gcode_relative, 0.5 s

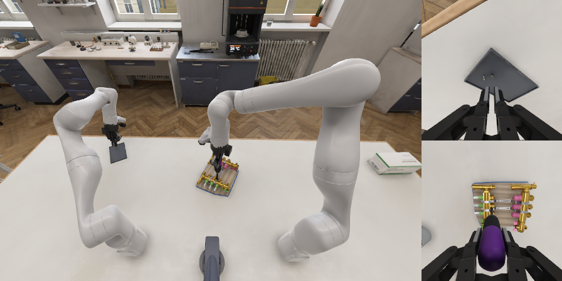R 365 -21 203, 0 0 -100, 91 -42 0, 35. L 590 637 59, -33 14 -93, -38 -93 0, 8. Camera -81 2 826, 68 2 -73, 3 -100 0

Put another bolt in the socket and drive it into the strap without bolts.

T1 G91 G1 X0.4 Y0.7 Z3.1 A0.0 B0.0 C0.0 S0.0
T2 G91 G1 X0.0 Y0.0 Z0.0 A0.0 B0.0 C0.0 S8.8
